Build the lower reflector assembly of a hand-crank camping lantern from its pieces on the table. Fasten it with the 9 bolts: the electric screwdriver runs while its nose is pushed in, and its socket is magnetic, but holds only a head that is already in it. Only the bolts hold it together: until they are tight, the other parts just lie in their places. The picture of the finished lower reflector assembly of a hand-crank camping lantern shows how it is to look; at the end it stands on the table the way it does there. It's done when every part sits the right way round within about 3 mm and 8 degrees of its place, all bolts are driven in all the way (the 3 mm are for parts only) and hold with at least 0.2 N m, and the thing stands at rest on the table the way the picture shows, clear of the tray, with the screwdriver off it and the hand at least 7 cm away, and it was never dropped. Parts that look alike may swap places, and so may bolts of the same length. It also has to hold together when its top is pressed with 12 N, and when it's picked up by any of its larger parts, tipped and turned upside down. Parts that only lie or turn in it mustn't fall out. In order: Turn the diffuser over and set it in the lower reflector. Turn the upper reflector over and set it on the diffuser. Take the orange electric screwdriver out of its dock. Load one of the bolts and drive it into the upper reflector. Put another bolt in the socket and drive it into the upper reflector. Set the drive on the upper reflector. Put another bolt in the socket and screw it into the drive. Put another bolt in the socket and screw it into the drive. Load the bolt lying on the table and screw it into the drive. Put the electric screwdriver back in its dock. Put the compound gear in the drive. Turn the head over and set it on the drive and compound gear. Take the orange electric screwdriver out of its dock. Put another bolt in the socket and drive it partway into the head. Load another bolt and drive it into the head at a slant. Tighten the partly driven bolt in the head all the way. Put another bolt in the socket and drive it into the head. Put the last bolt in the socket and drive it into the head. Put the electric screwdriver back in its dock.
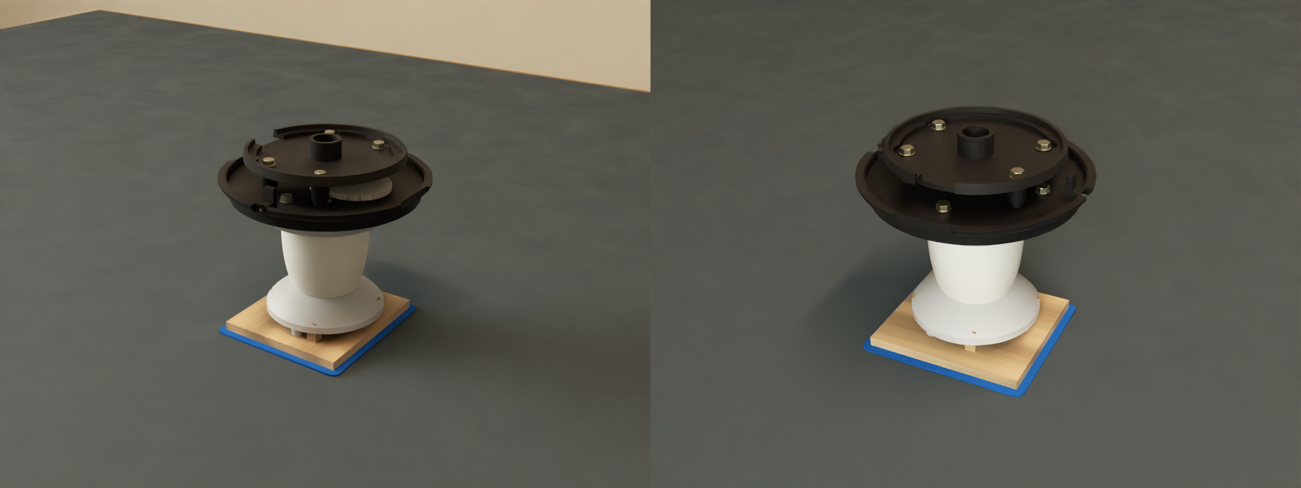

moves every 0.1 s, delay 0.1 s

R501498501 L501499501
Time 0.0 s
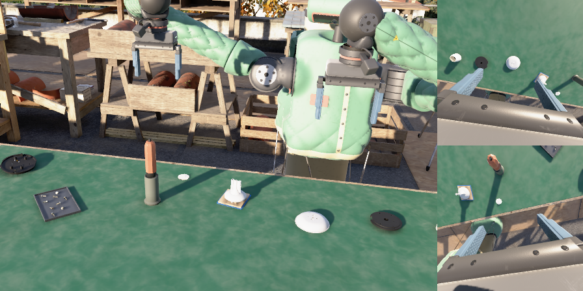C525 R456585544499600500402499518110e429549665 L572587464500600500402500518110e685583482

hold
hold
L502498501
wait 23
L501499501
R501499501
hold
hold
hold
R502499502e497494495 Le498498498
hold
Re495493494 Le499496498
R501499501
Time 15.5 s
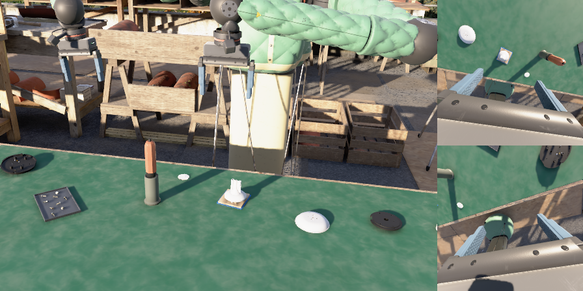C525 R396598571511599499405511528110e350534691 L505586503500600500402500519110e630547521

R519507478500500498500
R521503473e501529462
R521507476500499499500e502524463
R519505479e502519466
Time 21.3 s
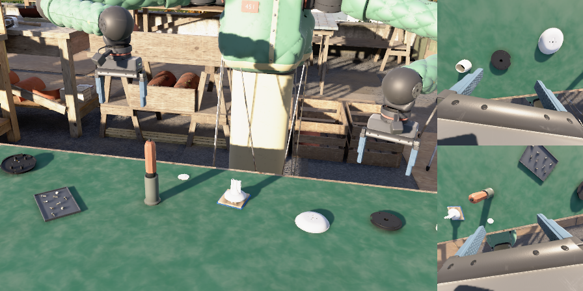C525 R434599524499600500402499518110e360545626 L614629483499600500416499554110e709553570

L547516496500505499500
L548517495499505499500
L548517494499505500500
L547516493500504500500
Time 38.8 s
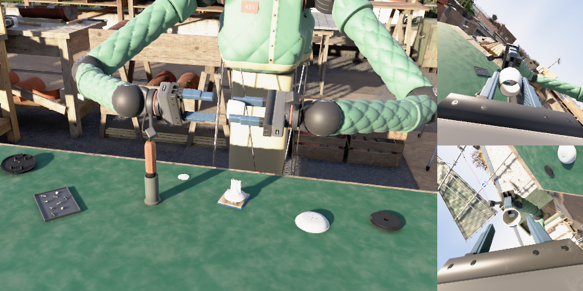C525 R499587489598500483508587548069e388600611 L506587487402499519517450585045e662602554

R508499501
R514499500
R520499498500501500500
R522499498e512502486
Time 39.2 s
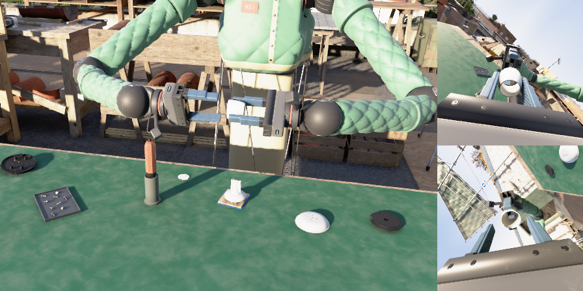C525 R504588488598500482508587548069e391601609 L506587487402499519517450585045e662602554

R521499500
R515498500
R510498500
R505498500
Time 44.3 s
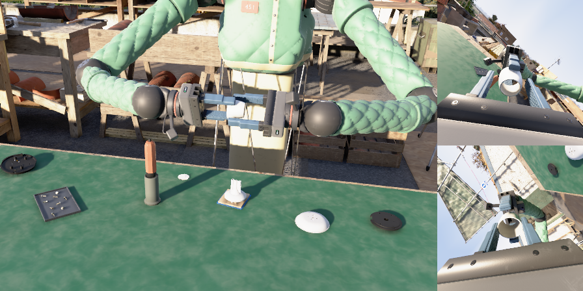C525 R512587487598501482509587549046e393601605 L506587487402499519517449585066e662603554

L503498501
R500499502 L507498500e499498498
R499500502 L513498499
R498500502500500501500 L518499498499500499540
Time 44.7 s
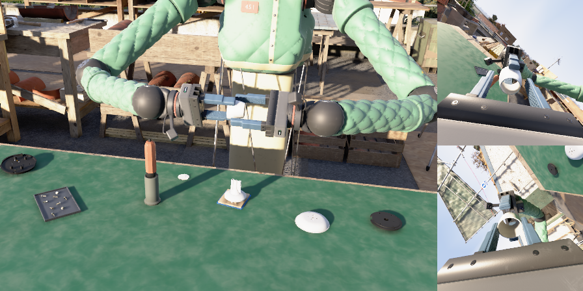C525 R512588488598501482509587549046e393601606 L509586486402499519517450585066e664602555

R498503502499500504500 L523503497499500496540
R499506502499500507500 L525507497499500494540
R502511503500500511500 L523513499498500490520e515481497
R505516504500499515500 L519518500497500486500
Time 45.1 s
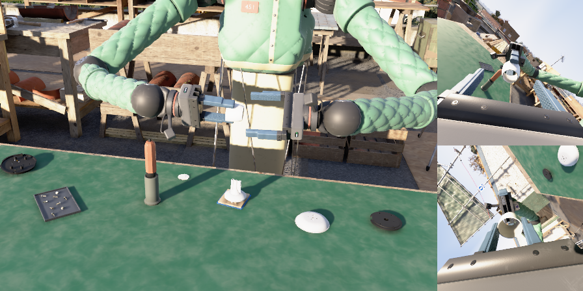C525 R512591488598510482500587548046e391596605 L519591485402509519512450586110e672596556

R506518504499499517500 L518520500497500484500
R507520505499499519500 L517522501497501482500
R507520505499499519500e497468480 L518522500497501482500
R506519505499499519500 L518522500497500482500
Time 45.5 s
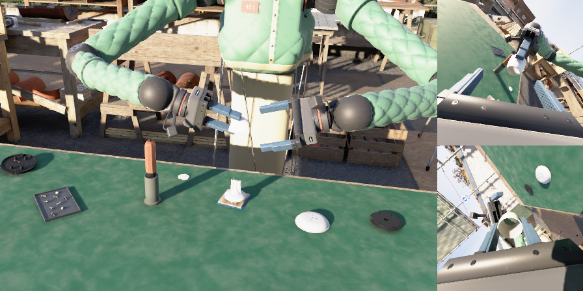C525 R515601490592536483476585547046e387583599 L527601484408534518500453588110e679584554

R505519505500498518500 L518522501497500482500e505475491
R506519505500498519500 L518521501497500482500
R506519505500498519500 L519522500497500482500
R505519506500497518500 L519523500497500482500
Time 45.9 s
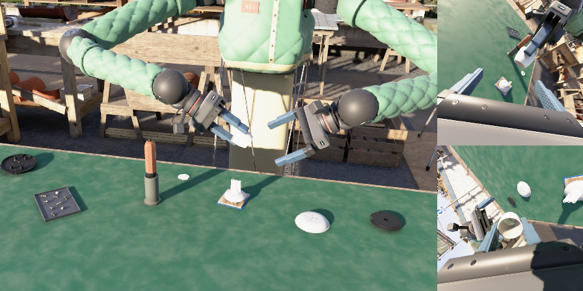C525 R517610491579560486452575546046e387571591 L535612484420557516488458590110e683574552

R505519505500497518500 L519522500496500482500
R505518505500498518500e516479475 L518521501496500482500
R505518505501497519500 L519521501497500482500e493485489
R504517506501497519500 L519520500497500482500
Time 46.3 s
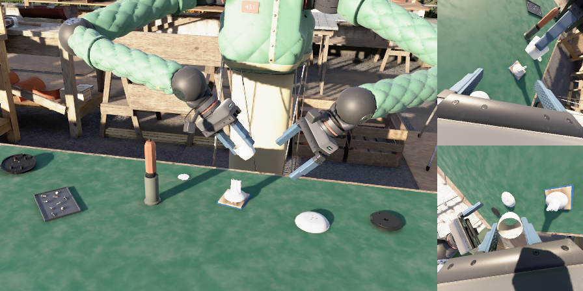C525 R520619493560579490432558545046e392561582 L544623483438577512478468592110e684566550

R503517506501497518500 L518519500497500482500
R504517506501496518500 L518520501497501482500
R504517505501496518500 L519520501497500482500
R504516504501497518500 L520519501497500482500
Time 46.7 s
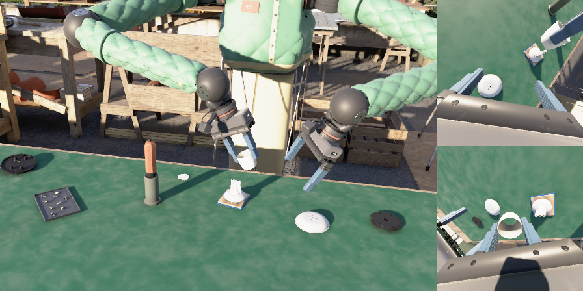C525 R521627495537593494417536541046e401554573 L553633482460591508471479593110e682562547

R504516505502497518500 L520519501497500482500
R504516505502496518500e535490474 L520518500496500482500
R504515504502496517500 L519519499496500483500e485496488
R503512503502497515500 L518520500497500484500
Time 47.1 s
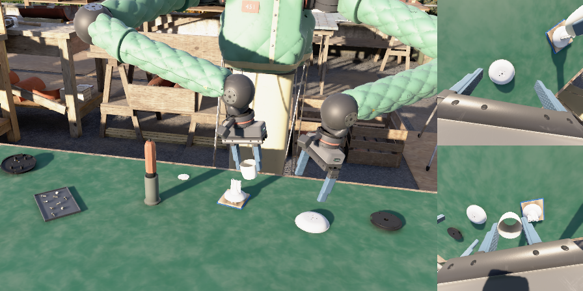C525 R523635496512599498408512537046e413549563 L563643482485599503467493594110e679559544

R502509504502497512500 L514519501498500487500
R500506503501498508500 L510520502499500491500
R500503503500499504500 L506516502499500495500
R500500502 L501510502
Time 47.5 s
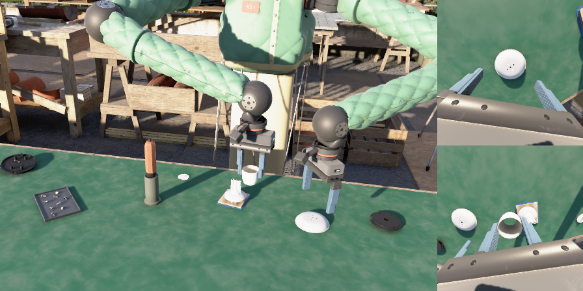C525 R524638497499600501406499535046e420547558 L568652482499600500467499594110e676561542

L499505502
hold
hold
L499498501500500499500
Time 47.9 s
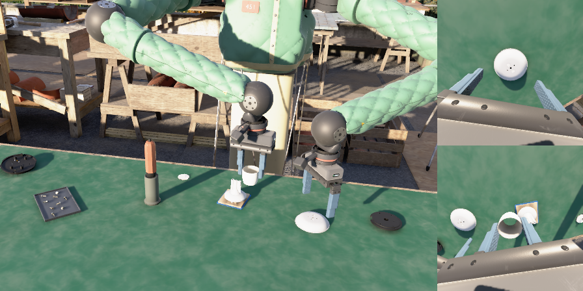C525 R524638497499600501406499535046e420547558 L568654482499600500467500594110e676561542

hold
hold
L500498501
hold
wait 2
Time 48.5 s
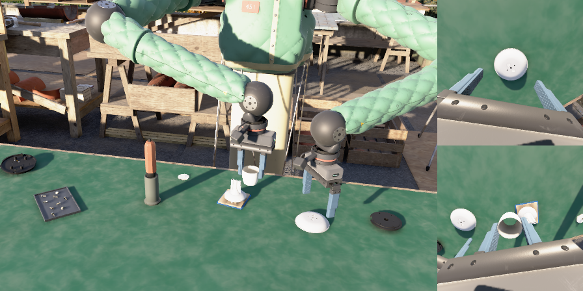C525 R524638497499600501406499535046e420547558 L568654482500600500467500594110e675561542

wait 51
R498499503
R495499507
R491499514
R485499521 L499498501
R483501523e484501509
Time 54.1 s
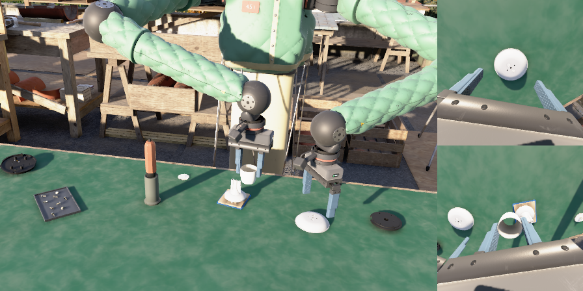C525 R522638501499600500406499535046e415547561 L568654482500600500467500594110e675561542

R484503522501500499500 Le494501496
R488505517
R493507510
R496508506
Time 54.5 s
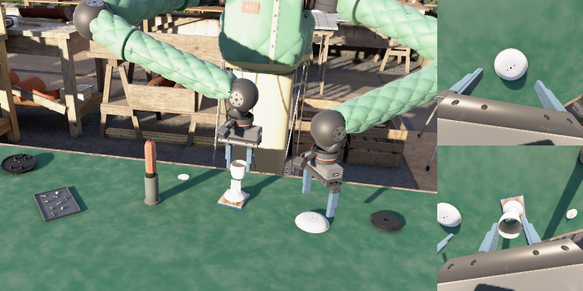C525 R516641509500600501406500535046e409547565 L568653482500600500467500594110e675561542

R499506503
R500503501
R500500501
hold
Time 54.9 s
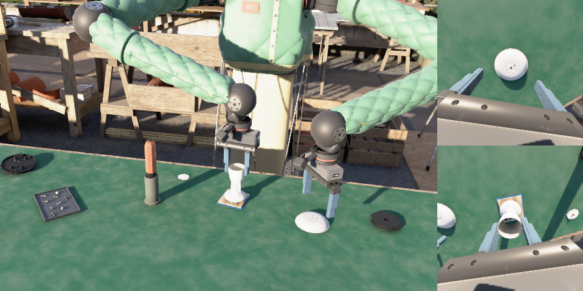C525 R515643510500600501406500535046e409549565 L568654482500600500467500594110e675561542

hold
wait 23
R499500502
R499502502
R499503502
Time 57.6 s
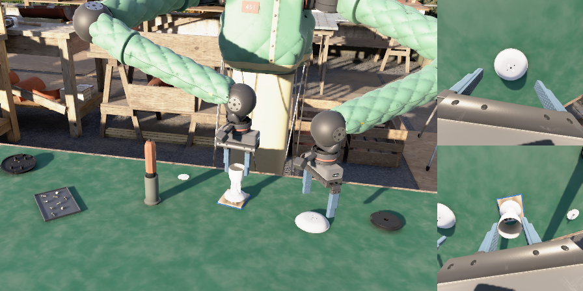C525 R515644510500600501406500535046e409549565 L568654482500600500467500594110e675561542

R500503501
R500504501
R499504501
R499504501
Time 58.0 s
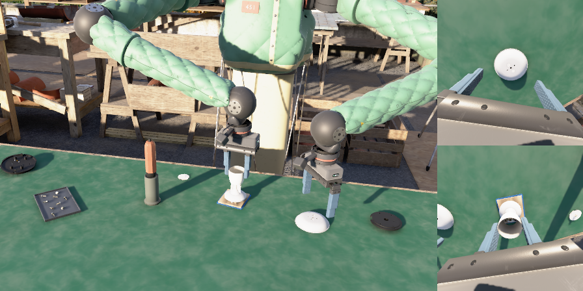C525 R515646510500600501406500535046e409550565 L568654482500600500467500594110e675561542

R499504501
R499504501
R499503501
R499503501
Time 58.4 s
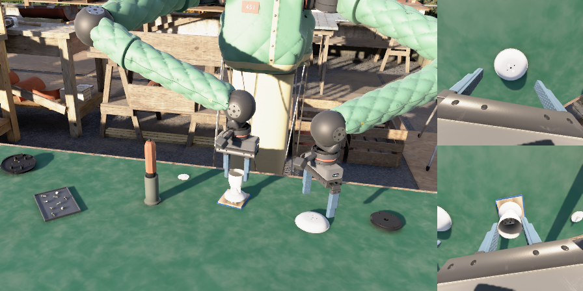C525 R515648510500600501406500535046e410552565 L568654482500600500467500594110e675561542

R499503501
R500504502
R500504502
R499503502
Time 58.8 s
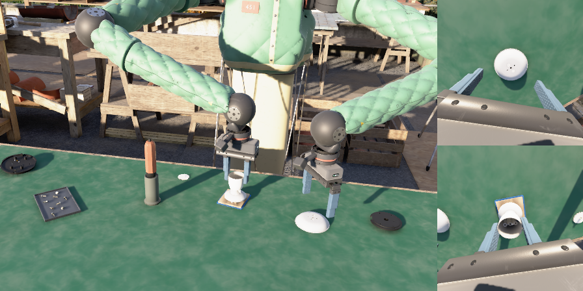C525 R516651510500600501406500535046e410553565 L568654482500600500467500594110e675561542

R499503501
R500503501
R500503501
R499504501
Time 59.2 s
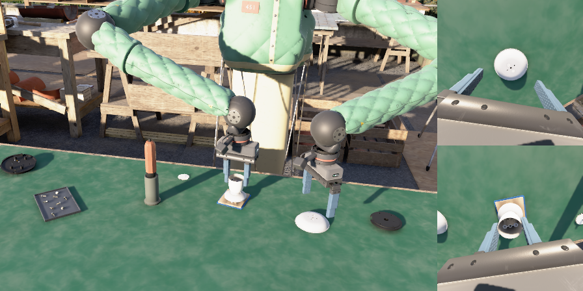C525 R516653510500600501406500535046e411554565 L568654482500600500467500594110e675561542

R499504502e505503498
R499504502
R499503501
R500503501
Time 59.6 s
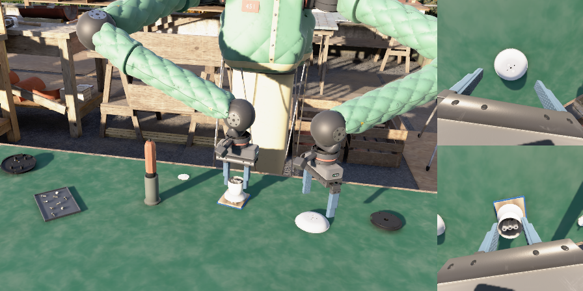C525 R515655510500600501406500535046e411554565 L568654482500600500467500594110e675560542

R499499501
hold
hold
hold
